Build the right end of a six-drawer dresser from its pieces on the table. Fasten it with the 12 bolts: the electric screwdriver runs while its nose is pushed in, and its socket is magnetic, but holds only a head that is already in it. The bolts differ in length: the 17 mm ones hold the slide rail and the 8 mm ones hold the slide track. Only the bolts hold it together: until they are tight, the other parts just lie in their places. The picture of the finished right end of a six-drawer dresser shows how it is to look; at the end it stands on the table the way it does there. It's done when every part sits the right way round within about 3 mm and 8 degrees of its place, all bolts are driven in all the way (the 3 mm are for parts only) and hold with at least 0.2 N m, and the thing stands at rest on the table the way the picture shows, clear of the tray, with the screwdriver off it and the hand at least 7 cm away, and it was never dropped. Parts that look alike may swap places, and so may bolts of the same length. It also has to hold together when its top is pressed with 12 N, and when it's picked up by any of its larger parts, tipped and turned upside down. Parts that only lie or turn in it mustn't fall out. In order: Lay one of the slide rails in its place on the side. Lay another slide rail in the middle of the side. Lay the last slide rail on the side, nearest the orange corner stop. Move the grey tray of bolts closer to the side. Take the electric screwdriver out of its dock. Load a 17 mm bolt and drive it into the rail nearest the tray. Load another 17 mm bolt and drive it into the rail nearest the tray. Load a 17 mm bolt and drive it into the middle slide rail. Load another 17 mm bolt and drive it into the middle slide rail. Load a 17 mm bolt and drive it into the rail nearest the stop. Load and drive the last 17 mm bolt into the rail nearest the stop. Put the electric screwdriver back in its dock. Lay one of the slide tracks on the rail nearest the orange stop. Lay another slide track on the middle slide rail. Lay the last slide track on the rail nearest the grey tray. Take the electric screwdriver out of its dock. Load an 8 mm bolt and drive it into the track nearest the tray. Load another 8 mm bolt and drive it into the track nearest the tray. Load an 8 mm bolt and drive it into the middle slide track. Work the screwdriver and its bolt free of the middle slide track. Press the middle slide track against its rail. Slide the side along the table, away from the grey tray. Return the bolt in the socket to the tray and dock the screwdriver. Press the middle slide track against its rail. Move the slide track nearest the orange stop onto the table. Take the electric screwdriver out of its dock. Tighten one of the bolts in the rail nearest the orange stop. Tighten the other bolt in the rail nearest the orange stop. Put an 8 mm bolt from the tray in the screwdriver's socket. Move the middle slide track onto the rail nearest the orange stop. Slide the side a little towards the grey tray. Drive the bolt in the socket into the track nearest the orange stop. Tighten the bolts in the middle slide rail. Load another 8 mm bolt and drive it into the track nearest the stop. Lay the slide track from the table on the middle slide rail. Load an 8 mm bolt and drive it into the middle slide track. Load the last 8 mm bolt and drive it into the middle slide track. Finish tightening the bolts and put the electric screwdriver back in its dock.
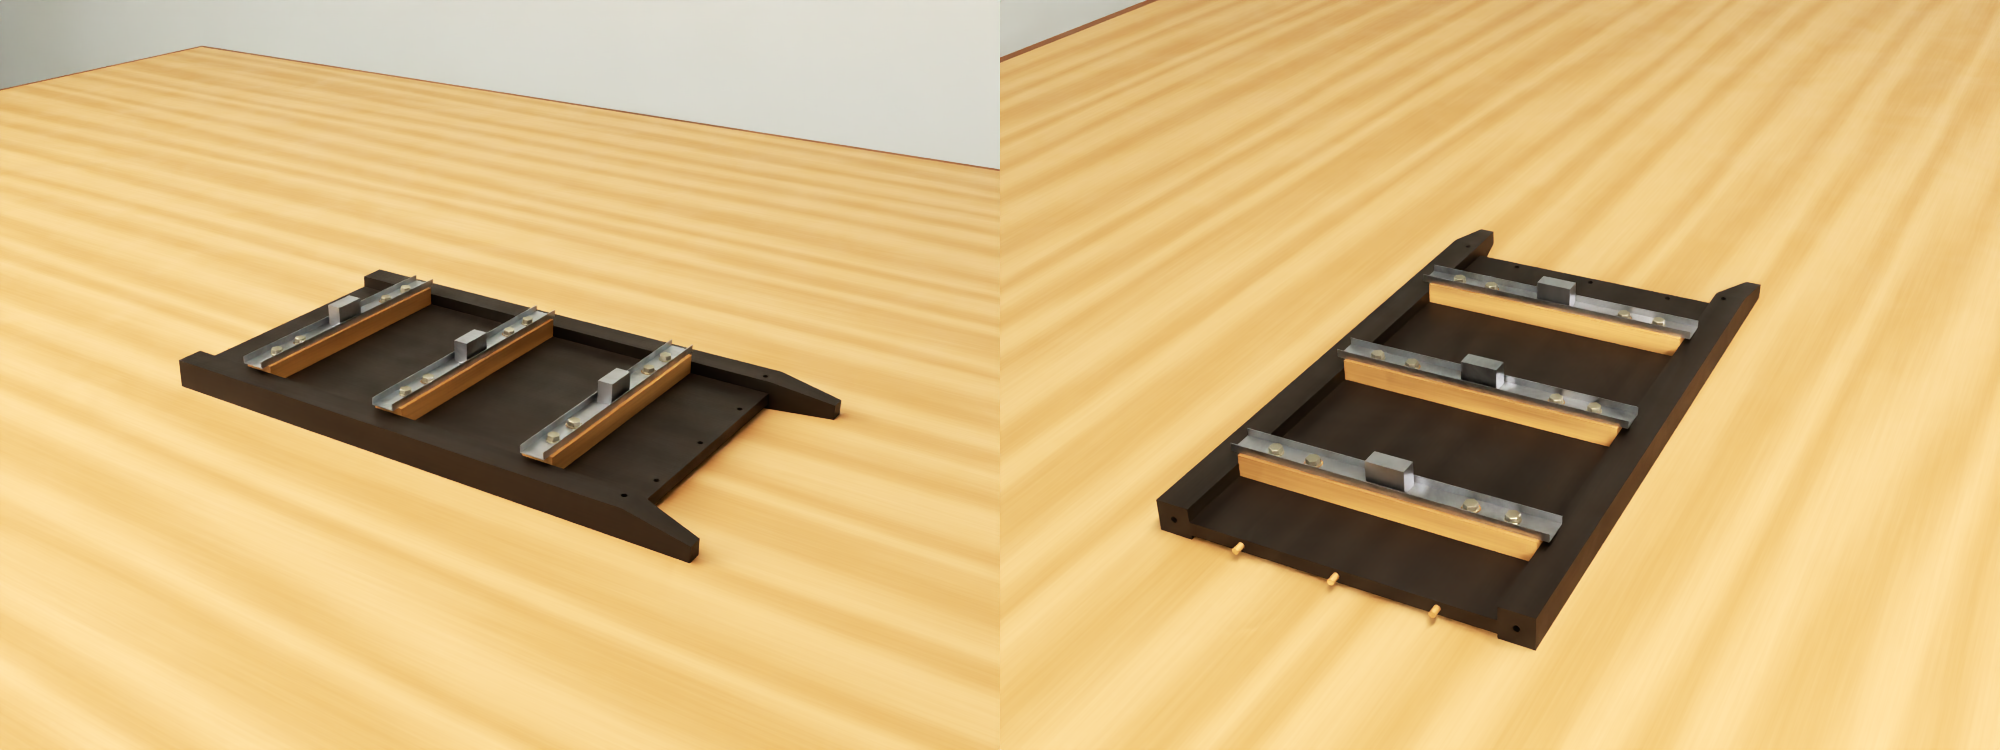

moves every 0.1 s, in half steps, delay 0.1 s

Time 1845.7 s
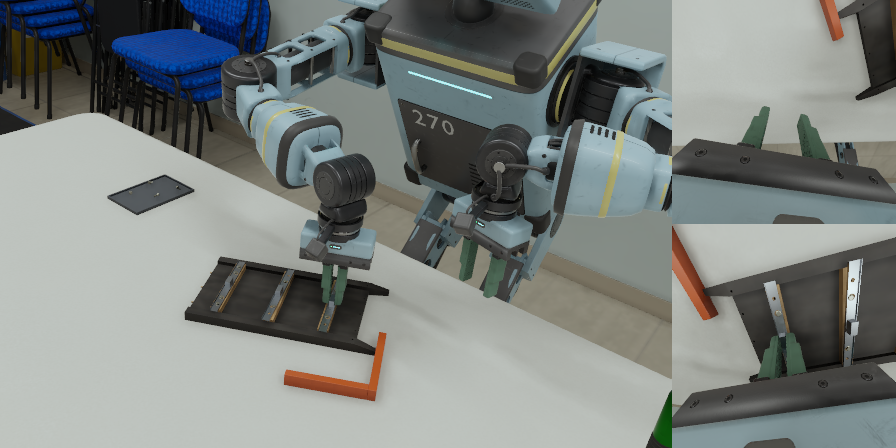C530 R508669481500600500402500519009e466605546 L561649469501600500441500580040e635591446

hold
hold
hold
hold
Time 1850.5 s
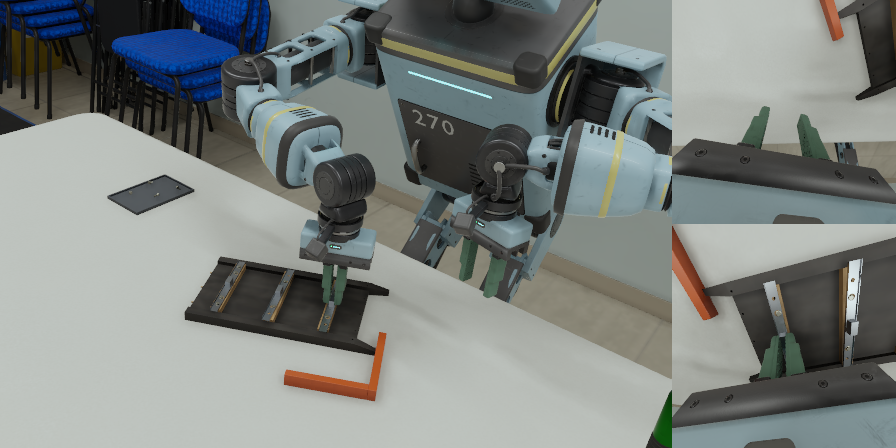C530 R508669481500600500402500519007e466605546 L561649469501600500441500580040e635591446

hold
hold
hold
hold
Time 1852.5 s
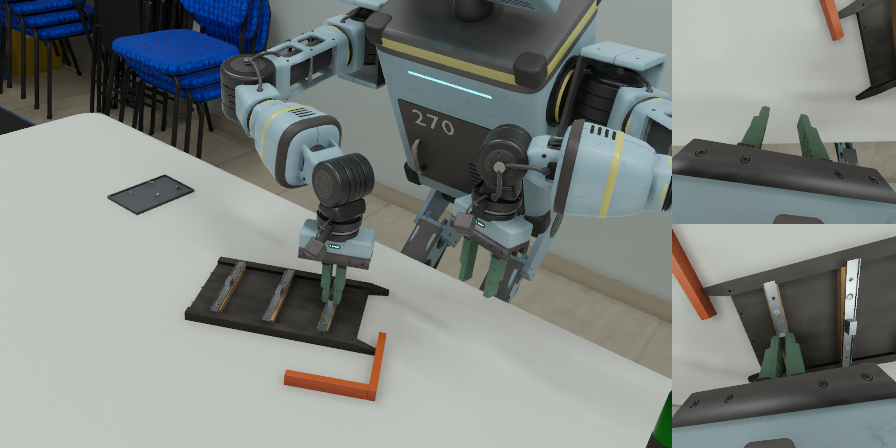C530 R507669482500600500402500519007e466605546 L561649469501600500441500580040e635591446

hold
hold
hold
hold
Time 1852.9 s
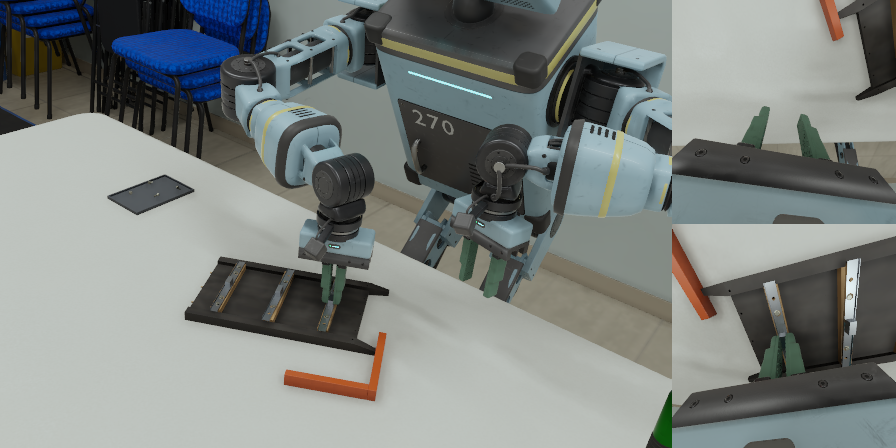C530 R507669482500600500402500519007e466605546 L561649469501600500441500580040e635591446

hold
hold
hold
hold
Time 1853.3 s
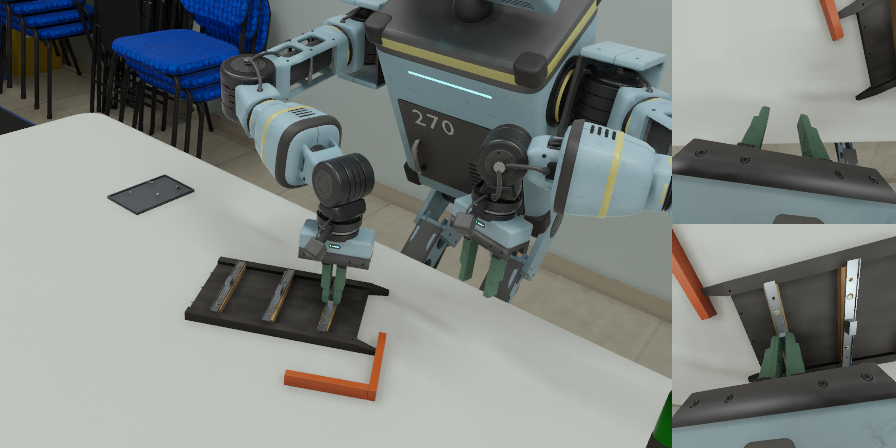C530 R507669482500600500402500519007e466605546 L561649469501600500441500580040e635591446

hold
hold
hold
hold
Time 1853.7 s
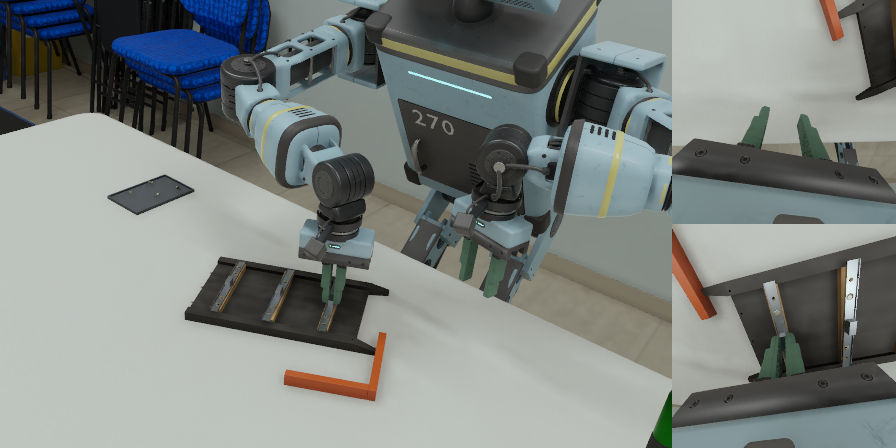C530 R507669482500600500402500519007e466605546 L561649469501600500441500580040e635591446

hold
hold
hold
hold
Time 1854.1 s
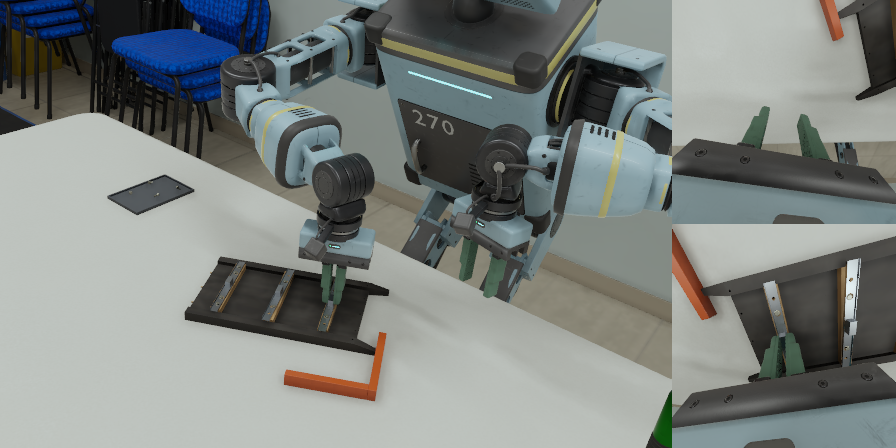C530 R507669482500600500402500519007e466605546 L561649469501600500441500580040e635591446

hold
hold
hold
hold
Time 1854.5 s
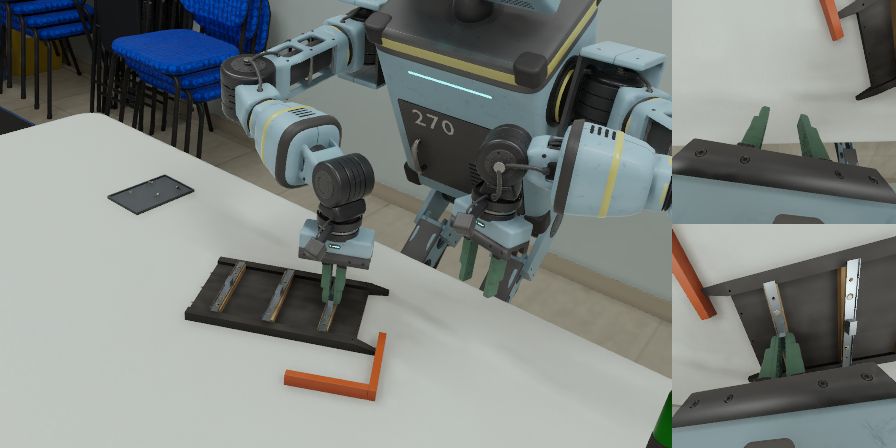C530 R507669482500600500402500519007e466605546 L561649469501600500441500580040e635591446

hold
hold
hold
hold
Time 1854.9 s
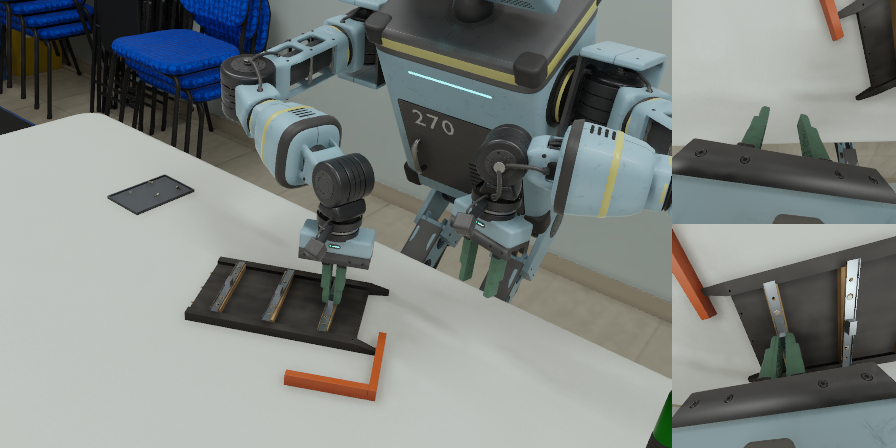C530 R507669482500600500402500519007e466605546 L561649469501600500441500580040e635591446

hold
hold
hold
hold
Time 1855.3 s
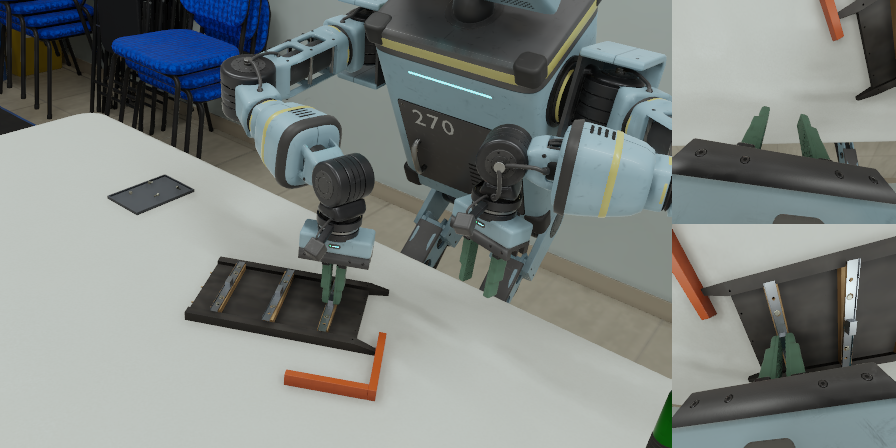C530 R507669482500600500402500519007e466605546 L561649469501600500441500580040e635591446

hold
hold
hold
hold
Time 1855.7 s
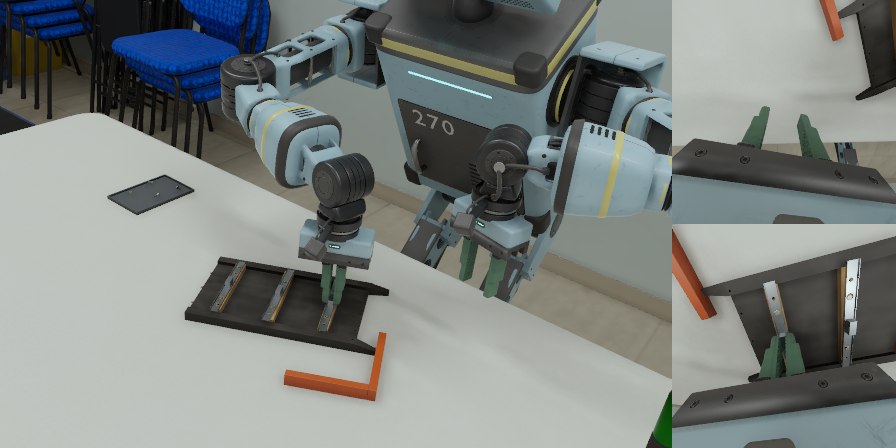C530 R507669482500600500402500519007e466605546 L561649469501600500441500580040e635591446

hold
hold
hold
hold
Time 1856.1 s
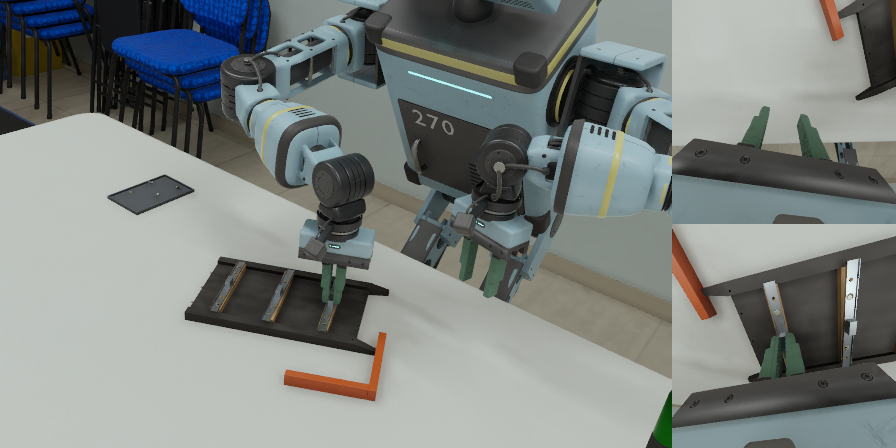C530 R507669482500600500402500519007e466605546 L561649469501600500441500580040e635591446

hold
hold
hold
hold
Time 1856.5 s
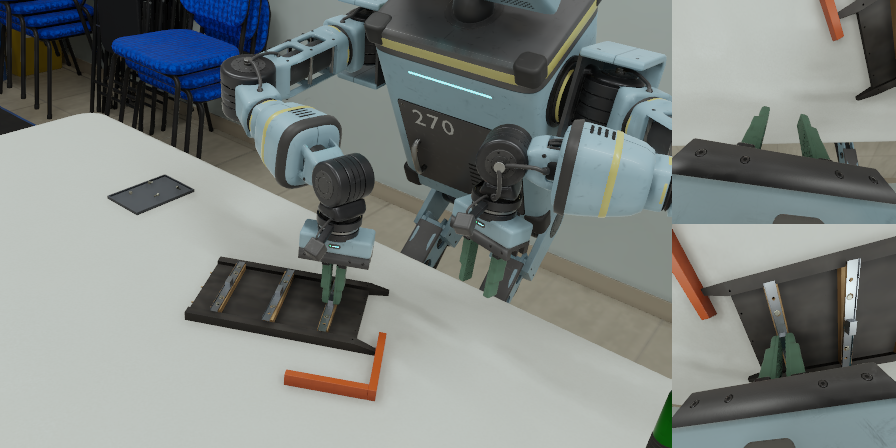C530 R507669482500600500402500519007e466605546 L561649469501600500441500580040e635591446

hold
hold
hold
hold
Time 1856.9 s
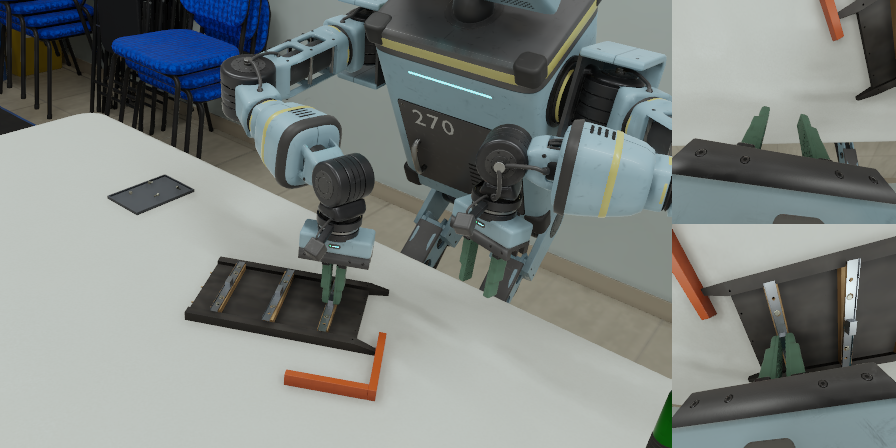C530 R507669482500600500402500519007e466605546 L561649469501600500441500580040e635591446

hold
hold
hold
hold
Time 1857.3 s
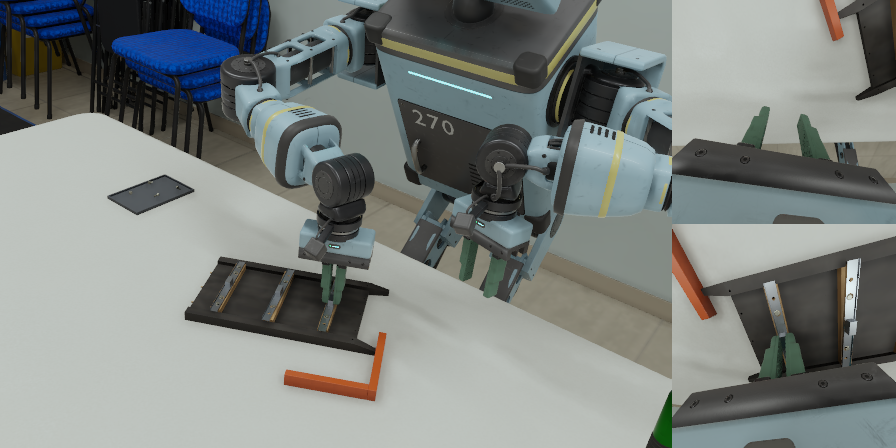C530 R507669482500600500402500519007e466605546 L561649469501600500441500580040e635591446

hold
hold
R499500498
hold
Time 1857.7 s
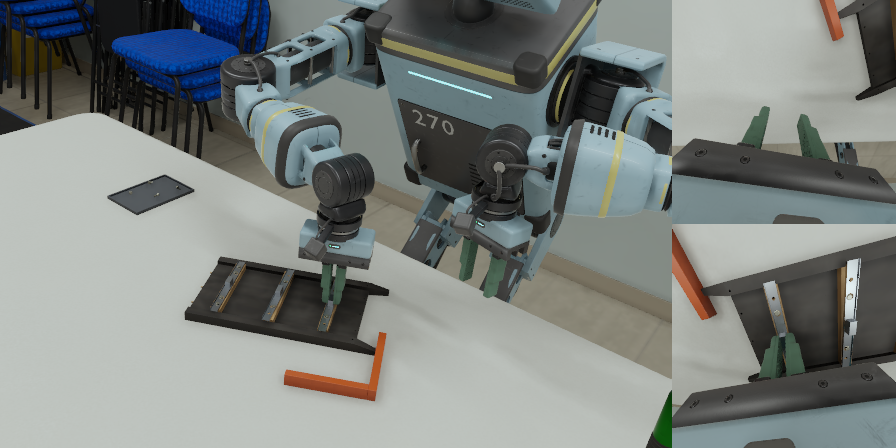C530 R507669482500600500402500519007e466605546 L561649469501600500441500580040e635591446

hold
hold
R502498499
hold
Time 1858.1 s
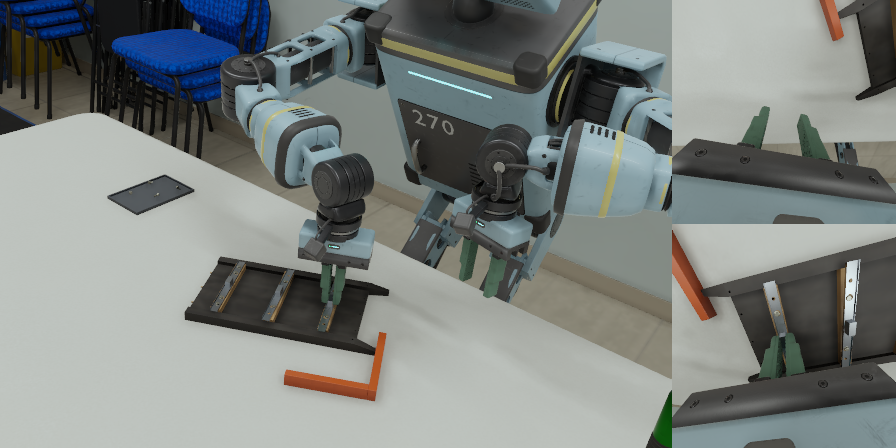C530 R507669482500600500402500519007e466605546 L561649469501600500441500580040e635591446

hold
hold
R498498501
R497498500
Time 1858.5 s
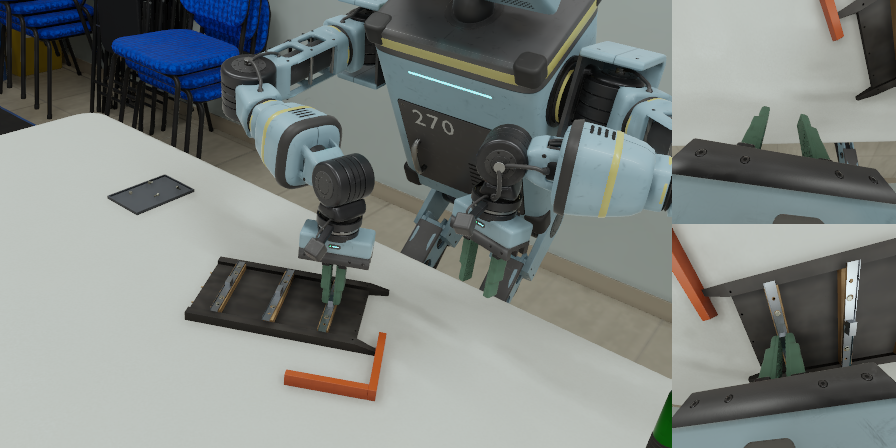C530 R507669481500600500402500519007e466605546 L561649469501600500441500580040e635591446

R499498498
hold
R500498500
hold
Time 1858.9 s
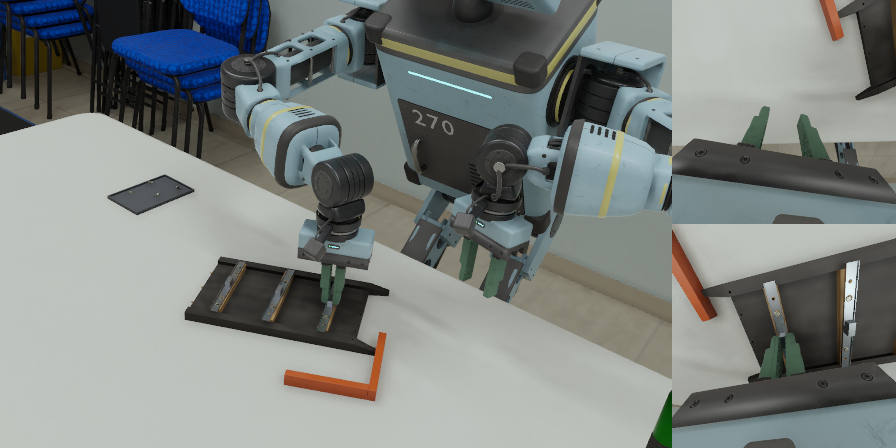C530 R507669481500600500402500519007e466605546 L561649469501600500441500580040e635591446

R500496500
hold
hold
hold
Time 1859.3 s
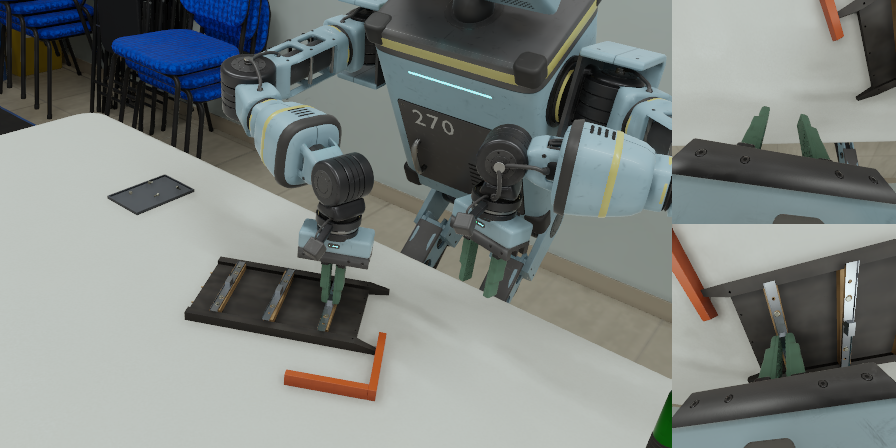C530 R507668481500600500402500519007e466604546 L561649469501600500441500580040e635591446

hold
hold
hold
hold
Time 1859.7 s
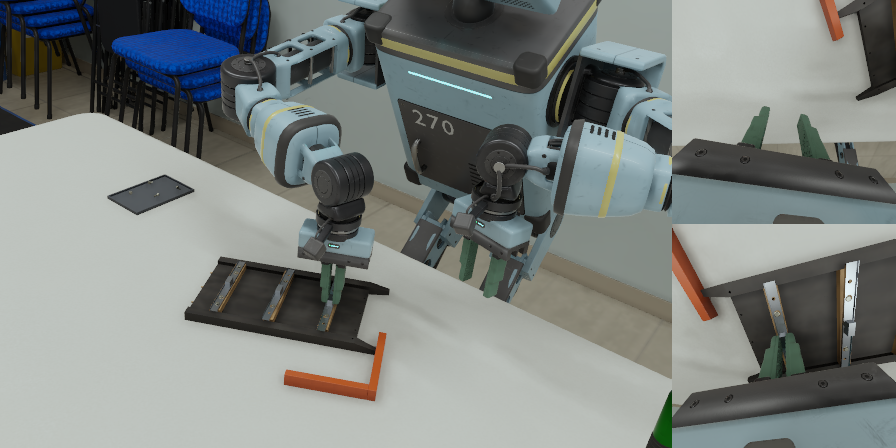C530 R507668481500600500402500519007e466604546 L561649469501600500441500580040e635591446

hold
hold
hold
hold
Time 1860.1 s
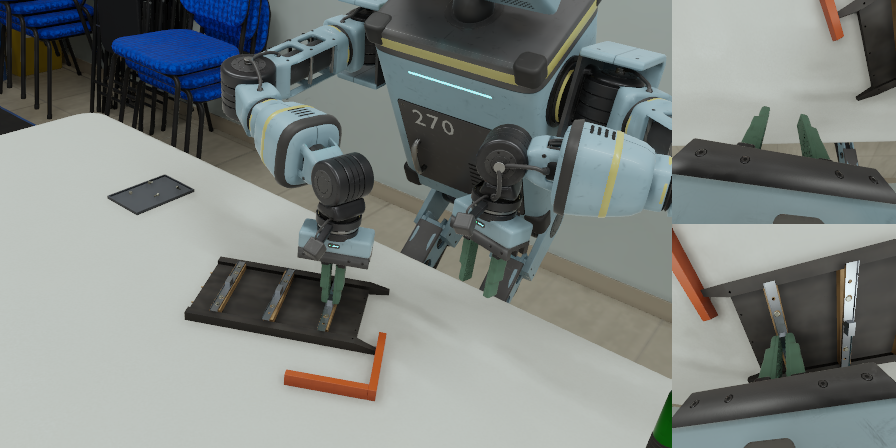C530 R507668481500600500402500519007e466604546 L561649469501600500441500580040e635591446

hold
hold
hold
hold
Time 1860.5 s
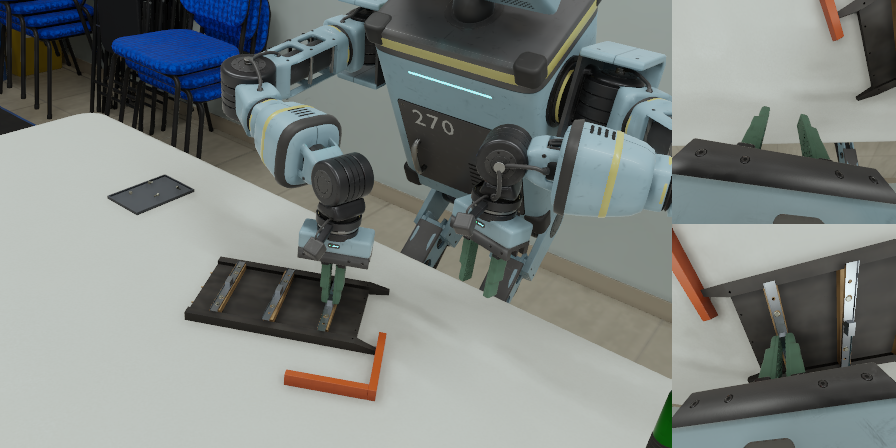C530 R507668481500600500402500519007e466604546 L561649469501600500441500580040e635591446

hold
hold
hold
hold
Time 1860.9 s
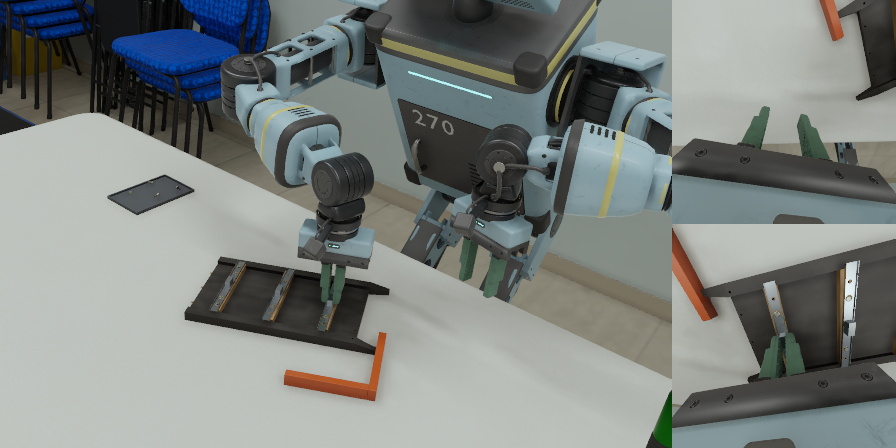C530 R507668481500600500402500519007e466604546 L561649469501600500441500580040e635591446

hold
hold
hold
hold
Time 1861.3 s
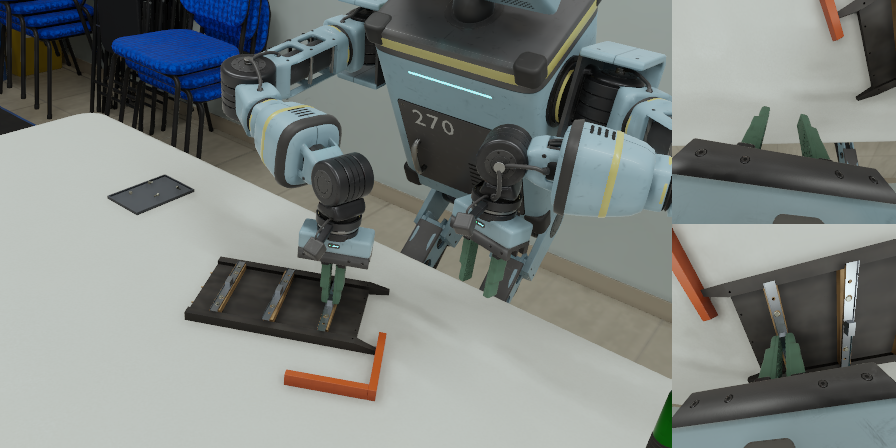C530 R507668481500600500402500519007e466604546 L561649469501600500441500580040e635591446

hold
hold
hold
hold
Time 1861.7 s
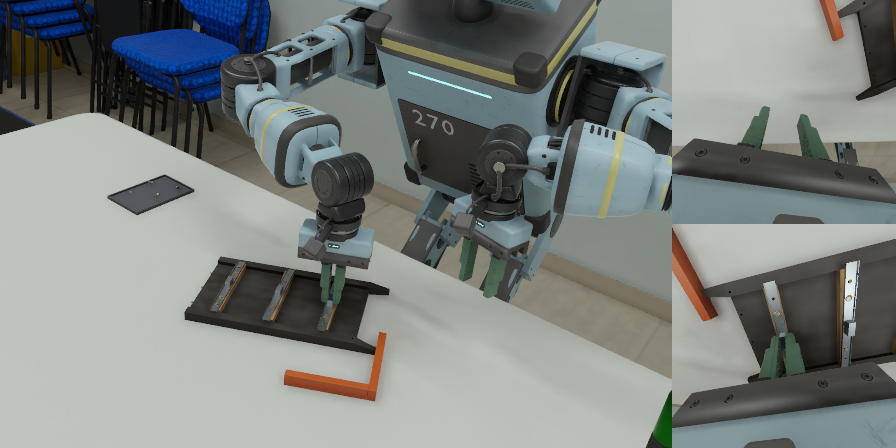C530 R507668481500600500402500519007e466604546 L561649469501600500441500580040e635591446

hold
hold
hold
hold
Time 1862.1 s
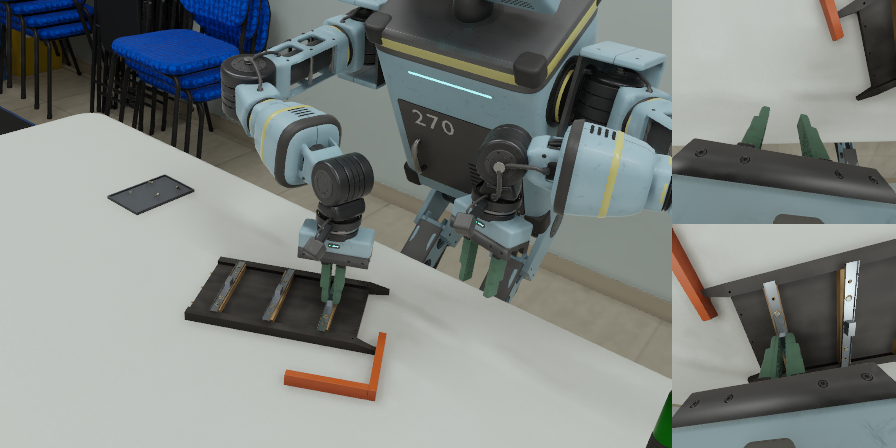C530 R507668481500600500402500519007e466604546 L561649469501600500441500580040e635591446

hold
hold
hold
hold
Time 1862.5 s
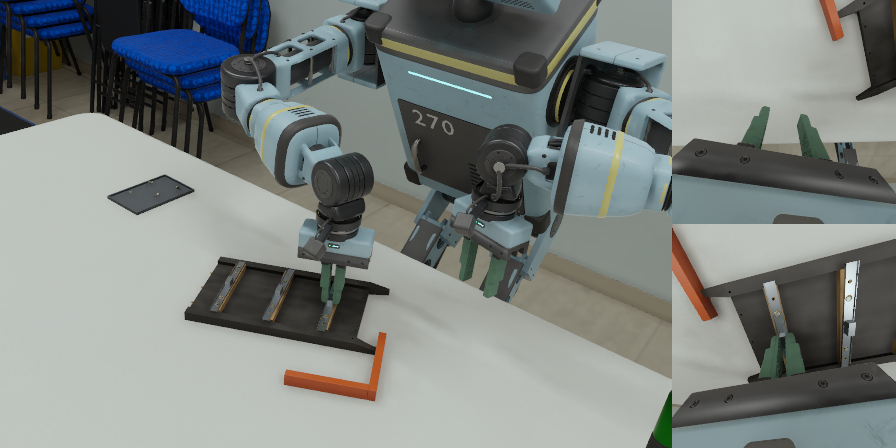C530 R507668481500600500402500519007e466604546 L561649469501600500441500580040e635591446

hold
hold
hold
hold
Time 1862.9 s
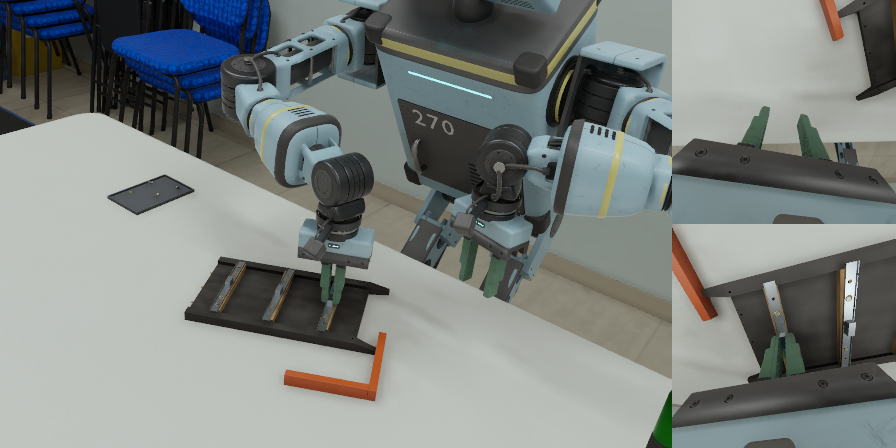C530 R507668481500600500402500519007e466604546 L561649469501600500441500580040e635591446

hold
hold
hold
hold
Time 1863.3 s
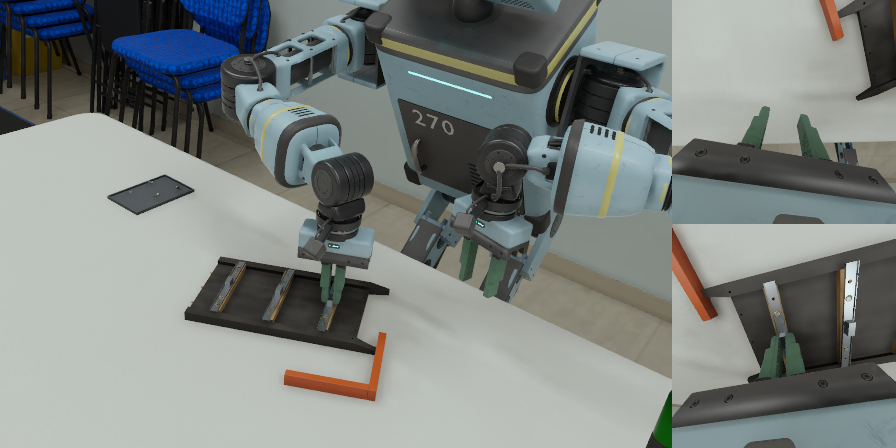C530 R507668481500600500402500519007e466604546 L561649469501600500441500580040e635591446

hold
hold
hold
hold
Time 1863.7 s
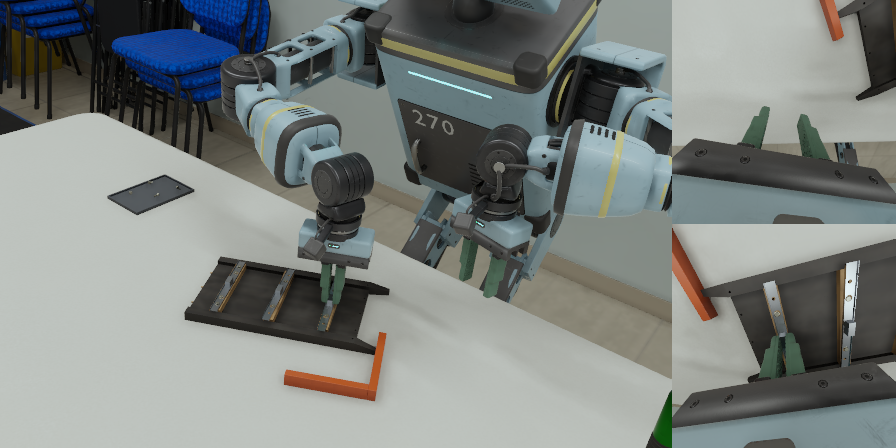C530 R507668481500600500402500519007e466604546 L561649469501600500441500580040e635591446

hold
hold
hold
hold
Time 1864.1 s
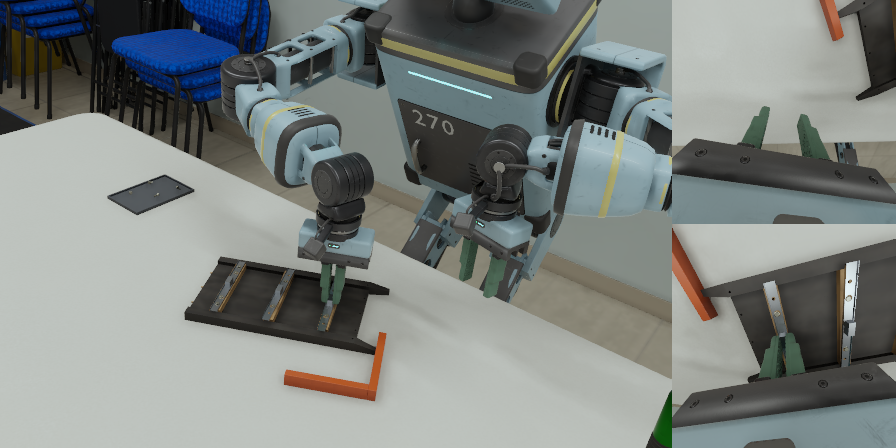C530 R507668481500600500402500519007e466604546 L561649469501600500441500580040e635591446

hold
hold
hold
hold
